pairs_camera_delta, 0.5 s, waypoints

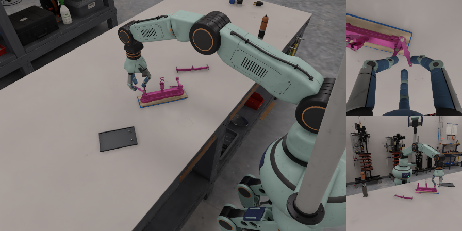R -159 -139 1166, 0 69 72, -100 2 -2, 31, tips 0 -24 146, 21 12 146, -20 12 146. Base. Camera 836, -1 -69 -73

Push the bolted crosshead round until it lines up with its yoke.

position x=+2 y=-2 z=+2 rotation rx=+0.0 ry=+0.6 rz=+0.6 grip=-15 thumb thumb_x=+0 thumb_y=+0 thumb_z=+0 index index_x=-9 index_y=-7 index_z=-4 middle middle_x=-1 middle_y=+0 middle_z=+0 | base forward=+0 left=+0 turn_left=+0.0
